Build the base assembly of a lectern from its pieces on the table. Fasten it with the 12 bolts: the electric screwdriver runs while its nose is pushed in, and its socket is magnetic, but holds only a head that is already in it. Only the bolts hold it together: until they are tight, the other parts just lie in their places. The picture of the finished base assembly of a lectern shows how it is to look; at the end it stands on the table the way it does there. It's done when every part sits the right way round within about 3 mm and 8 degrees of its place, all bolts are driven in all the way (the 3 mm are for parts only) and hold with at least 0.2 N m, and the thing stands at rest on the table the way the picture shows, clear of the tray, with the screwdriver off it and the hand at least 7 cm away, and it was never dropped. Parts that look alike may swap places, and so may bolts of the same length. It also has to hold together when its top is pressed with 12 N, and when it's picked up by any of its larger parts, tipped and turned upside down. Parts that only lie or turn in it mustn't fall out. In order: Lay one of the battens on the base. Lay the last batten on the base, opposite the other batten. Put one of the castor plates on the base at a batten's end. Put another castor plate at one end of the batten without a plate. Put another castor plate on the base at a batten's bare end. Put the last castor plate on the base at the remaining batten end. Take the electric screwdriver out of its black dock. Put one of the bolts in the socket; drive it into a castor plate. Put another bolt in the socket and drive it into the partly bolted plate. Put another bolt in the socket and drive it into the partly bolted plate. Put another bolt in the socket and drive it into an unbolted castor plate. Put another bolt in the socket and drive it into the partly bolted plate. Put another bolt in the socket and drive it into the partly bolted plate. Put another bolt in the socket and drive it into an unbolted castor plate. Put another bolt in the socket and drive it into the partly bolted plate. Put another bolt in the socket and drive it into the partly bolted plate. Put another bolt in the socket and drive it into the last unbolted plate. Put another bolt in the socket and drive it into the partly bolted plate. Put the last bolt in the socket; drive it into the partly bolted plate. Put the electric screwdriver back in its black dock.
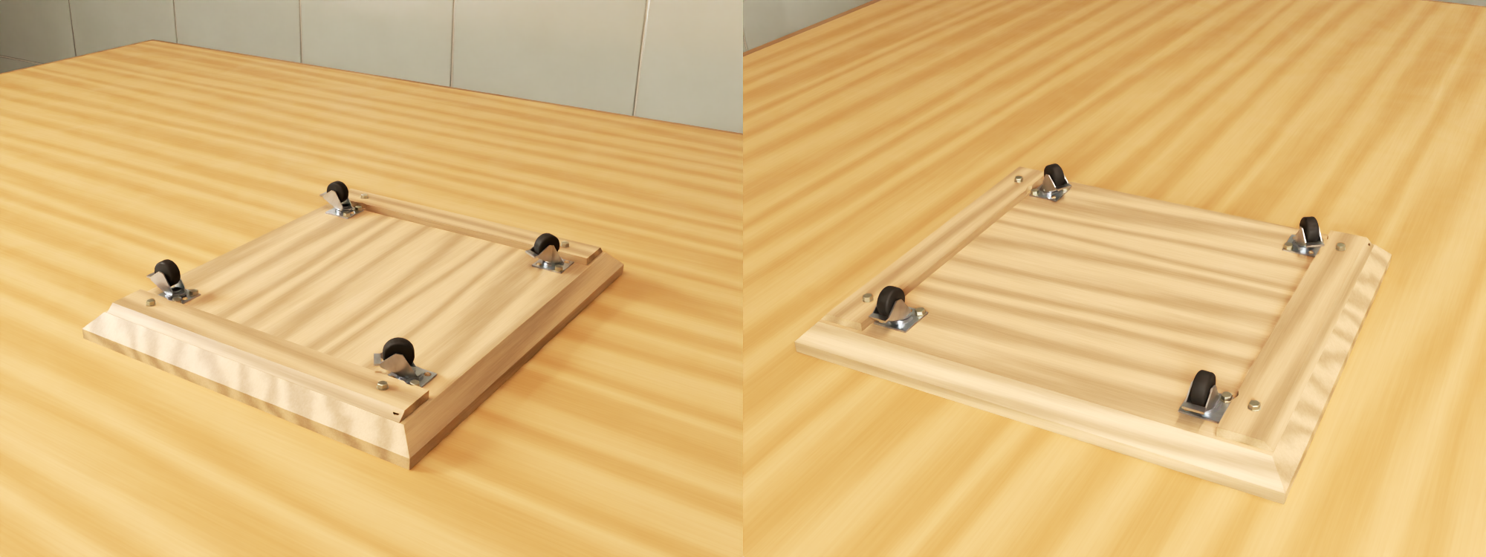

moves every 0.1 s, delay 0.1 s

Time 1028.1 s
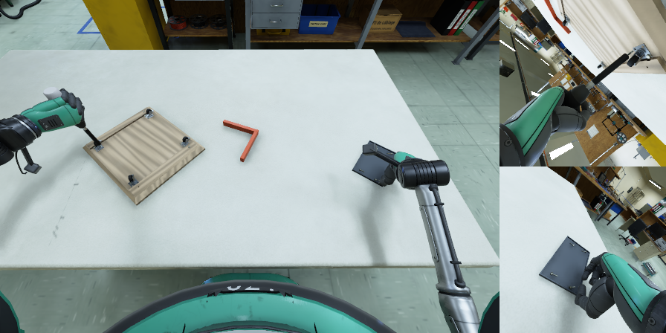C557 R597634327505600506563492577001t518535606i518559608m506543574r490540566l478539559e576599220 L374599369474508596405483475000t535436602i520462567m506464567r491467563l478469560e379566238 E500552

L501500499
L502501500
L501501501
L499500501l500492489
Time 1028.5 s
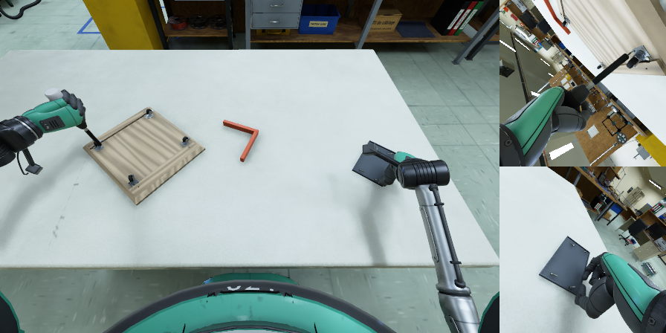C557 R597634327505600506563492577001t518535606i518559608m506543574r490540566l478539559e576599220 L375599370474508596405483475000t535436602i520462567m506464567r491467563l478469560e380567239 E500552

L499500501
L499500499m499491494
L499500498
L499500498
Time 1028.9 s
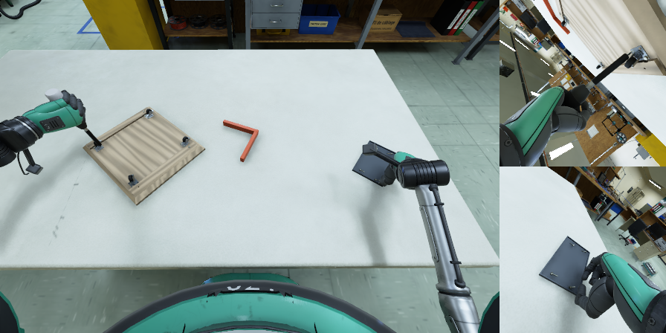C557 R597634327505600506563492577001t518535606i518559608m506543574r490540566l478539559e576599220 L374600370474508596405483475000t535436602i520462567m505464567r491467563l478469560e380567239 E500552

L500501498
L501501499i500492490
L502501500
L502500501
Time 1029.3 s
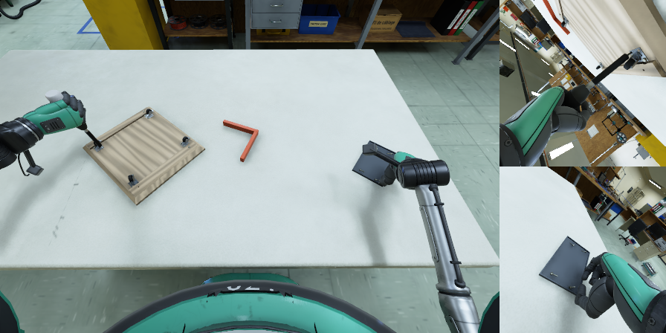C557 R597634327505600506563492577001t518535606i518559608m506543574r490540566l478539559e576599220 L374600369474508596405483475000t535436602i520462567m505464567r491467563l478469560e380568239 E500552

L501500501
L500500501
L499500500
L499500499i501492489
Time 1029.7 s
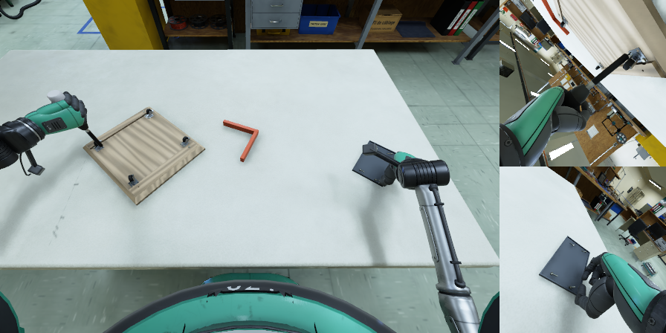C557 R597634327505600506563492577001t518535606i518559608m506543574r490540566l478539559e576599220 L374601370474508596405483475000t535436602i520462567m505464567r491467563l478469560e380568239 E500552

L499501498r498491494
L500501499
hold
L500500499m500492494
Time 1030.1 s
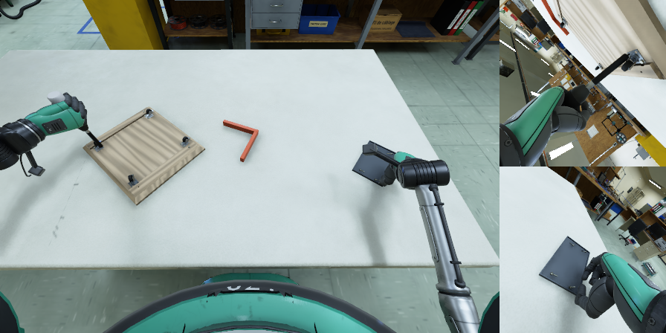C557 R597634327505600506563492577001t518535606i518559608m506543574r490540566l478539559e576599220 L374601370474508596405483475000t535436602i520462567m505464567r490467563l478469560e380568239 E500552

L500500499
Lr499491493
hold
hold
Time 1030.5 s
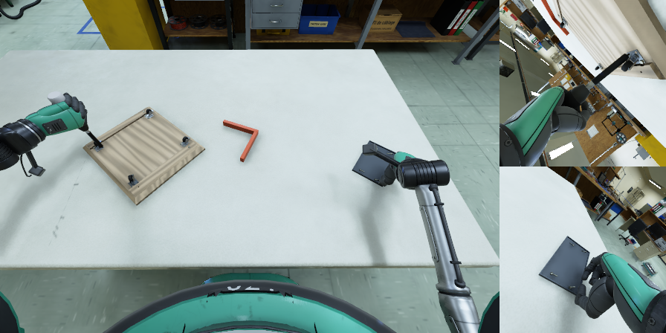C557 R597634327505600506563492577001t518535606i518559608m506543574r490540566l478539559e576599220 L374601370474508596405483475000t535436602i520462567m505464567r491467563l478469560e380568239 E500552

hold
hold
Li500492489
Lr499491493
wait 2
L500502500
L500503500
L500504499
hold
